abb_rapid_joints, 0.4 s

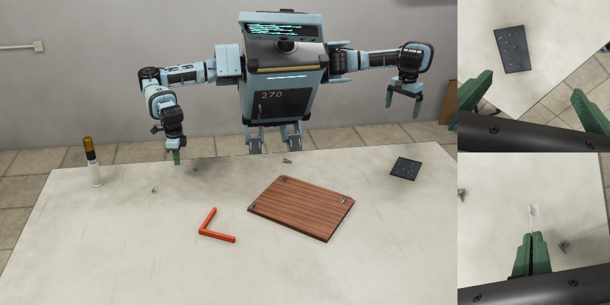R joints 67 88 -43 112 86 -85 123, 401 -489 74, 0 0 -100, -99 17 0, 2. L joints 147 74 -96 111 -76 104 -21, 433 400 251, 0 0 -100, -87 -50 0, 110. Torso joints 354. Base. Camera 1870 -394 995, -85 7 -52, 10 99 -3
T_ROB_R: MoveAbsJ [67.0,88.0,-42.7,112.2,86.0,-84.9,123.2], vmax, fine, tool0;
T_ROB_R: g_MoveTo 1.6;
T_ROB_L: MoveAbsJ [146.7,73.8,-96.4,111.4,-76.4,104.5,-21.1], vmax, fine, tool0;
T_ROB_L: g_MoveTo 110.0;
Set_torso [354.4];
Set_base [0.0,0.0,0.0];

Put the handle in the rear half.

T_ROB_R: MoveAbsJ [74.9,72.2,-44.9,117.9,79.4,-96.8,113.6], vmax, fine, tool0;
T_ROB_R: g_MoveTo 0.0;
T_ROB_L: MoveAbsJ [146.4,73.9,-96.5,111.4,-76.6,104.2,-21.2], vmax, fine, tool0;
Set_torso [356.2];
Set_base [0.0,0.2,0.0];
